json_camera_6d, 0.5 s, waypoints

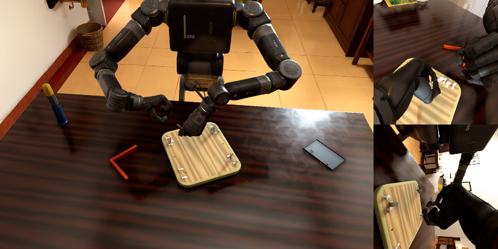R -69 -29 1148, 68 68 28, 55 -72 42, 6, tips 17 32 106, 18 62 108, 6 43 74, -10 40 65, -22 39 59. L -22 22 1173, -46 32 83, 38 -77 51, 0, tips 17 -39 106, 19 -50 108, 6 -45 63, -10 -43 56, -22 -41 51. Base. Camera 943, -1 -73 -68
{"right": {"position": [-0.069, -0.029, 1.148], "rotation": [-0.486, 0.131, 0.864, 0.554, -0.718, 0.421], "gripper": 0.006, "thumb": [0.017, 0.032, 0.106], "index": [0.018, 0.062, 0.108], "middle": [0.006, 0.043, 0.074], "ring": [-0.010, 0.040, 0.065], "little": [-0.022, 0.039, 0.059]}, "left": {"position": [-0.022, 0.022, 1.173], "rotation": [-0.802, -0.549, -0.234, 0.379, -0.771, 0.511], "gripper": 0.000, "thumb": [0.017, -0.039, 0.106], "index": [0.019, -0.050, 0.108], "middle": [0.006, -0.045, 0.063], "ring": [-0.010, -0.043, 0.056], "little": [-0.022, -0.041, 0.051]}, "base": [0.000, 0.000, 0.000]}

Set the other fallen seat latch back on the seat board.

{"right": {"position": [-0.063, -0.025, 1.149], "rotation": [-0.486, 0.132, 0.864, 0.554, -0.718, 0.421], "gripper": 0.005, "thumb": [0.018, 0.032, 0.106], "index": [0.018, 0.062, 0.107], "middle": [0.006, 0.043, 0.074], "ring": [-0.010, 0.040, 0.065], "little": [-0.021, 0.039, 0.059]}, "left": {"position": [-0.048, 0.005, 1.168], "rotation": [-0.657, -0.702, -0.274, 0.456, -0.660, 0.597], "gripper": 0.000, "thumb": [0.019, -0.044, 0.104], "index": [0.020, -0.045, 0.105], "middle": [0.006, -0.045, 0.063], "ring": [-0.010, -0.043, 0.056], "little": [-0.021, -0.041, 0.051]}, "base": [0.000, 0.000, 0.000]}
